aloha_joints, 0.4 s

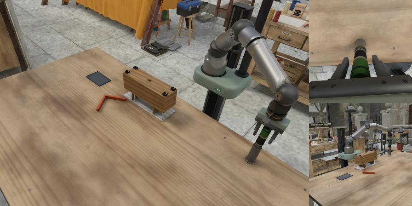R joints -39 47 22 66 -17 70 58, 450 501 926, 0 0 -100, 4 -100 0, 56. Torso joints 456. Base. Camera 1250 596 1620, -57 -51 -65, -70 71 6
[-0.678, 0.824, 0.391, 1.151, -0.304, 1.220, 1.020, 0.51, 0.456, 0.000, 0.000, 0.000]

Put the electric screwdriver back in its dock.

[-0.684, 0.793, 0.395, 1.090, -0.290, 1.307, 1.007, 0.51, 0.456, 0.000, 0.000, 0.000]
